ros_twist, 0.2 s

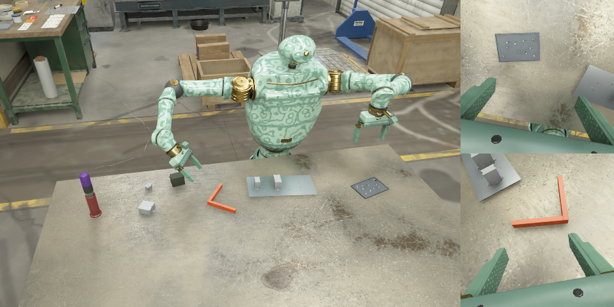R 396 -506 109, 32 60 -73, 89 -46 0, 84. L 512 216 279, 0 0 -100, 0 -100 0, 110. Base. Camera 1586 -605 1090, -79 17 -59, 20 98 1

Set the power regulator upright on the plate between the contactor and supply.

right_twist: {linear: {x: -0.090, y: -0.062, z: -0.029}, angular: {x: -0.03, y: -0.03, z: -0.63}}
right_gripper: {position: 0.085}
left_twist: {linear: {x: 0.000, y: 0.000, z: 0.000}, angular: {x: 0.00, y: 0.00, z: 0.00}}
left_gripper: {position: 0.110}
cmd_vel: {linear: {x: 0.000, y: 0.000}, angular: {z: 0.00}}
